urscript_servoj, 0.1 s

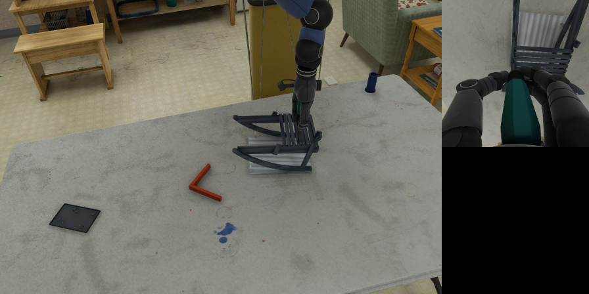R joints 99 27 -126 73 -63 18 -29, 918 -278 239, -3 -1 -100, -97 25 3, 17, tips 0 -23 176, 15 16 177, -15 18 177. Torso joints 878. Base. Camera 1865 -703 1038, -74 11 -66, 21 97 -7
servoj([1.7300, 0.4705, -2.1997, 1.2725, -1.1018, 0.3082, -0.4982])
rq_move(226)
set_thumb([0.000, -0.023, 0.176])
set_index([0.015, 0.016, 0.177])
set_middle([-0.015, 0.018, 0.177])
set_torso([0.878])
set_base([0.000, 0.000, 0.0000])

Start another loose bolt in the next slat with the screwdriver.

servoj([1.7280, 0.4699, -2.1993, 1.2730, -1.0998, 0.3056, -0.4966])
rq_move(250)
set_thumb([0.000, -0.003, 0.168])
set_index([0.015, 0.001, 0.171])
set_middle([-0.015, 0.001, 0.171])
